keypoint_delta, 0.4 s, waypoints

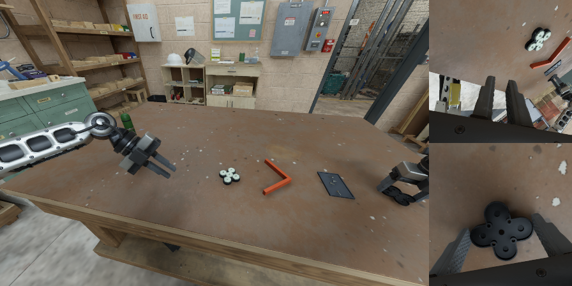R 634 422 305, 6 99 13, 90 0 -44, 83. L -138 320 309, 70 71 -5, 65 -61 45, 16. Base. Camera 441, 0 57 82, 100 0 0

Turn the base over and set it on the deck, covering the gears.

R500474501509500494491500502 L500502500501497500502498500 B500500500
